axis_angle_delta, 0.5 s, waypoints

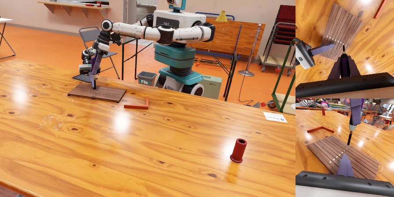R 611 -109 32, 23 82 -53, 96 -27 1, 0. L 644 -45 158, 33 -9 -94, 26 97 0, 27. Base. Camera 1171 1006 570, -60 -67 -44, -76 64 7

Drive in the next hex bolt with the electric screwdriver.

right position: -0.1 0.0 -0.2; rotation: -0.74 0.65 0.18 0.4; gripper: 0.0
left position: 0.0 0.0 0.0; rotation: -0.21 -0.33 0.92 0.4; gripper: 0.0
base: 0.0 0.0 0.0
